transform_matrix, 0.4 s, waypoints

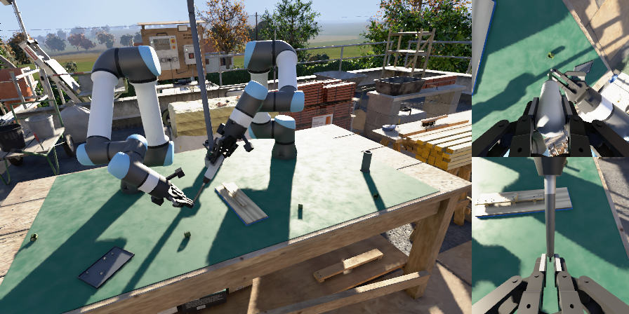R 488 -231 120, -1 69 -72, 100 1 0, 10. L 487 -101 267, 1 -57 -82, 57 -67 48, 32. Camera 1313 -317 676, -85 29 -43, 35 94 -5
right matrix: -0.005 1.000 -0.006 0.488 0.723 0.008 0.691 -0.231 0.691 -0.001 -0.723 0.120; gripper: 0.010
left matrix: 0.820 0.572 0.013 0.487 0.475 -0.669 -0.572 -0.101 -0.318 0.475 -0.820 0.267; gripper: 0.032

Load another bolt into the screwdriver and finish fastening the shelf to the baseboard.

right matrix: -0.006 1.000 -0.005 0.488 0.716 0.008 0.698 -0.239 0.698 0.001 -0.716 0.122
left matrix: 0.821 0.571 0.013 0.487 0.474 -0.669 -0.573 -0.101 -0.318 0.477 -0.820 0.268; gripper: 0.022
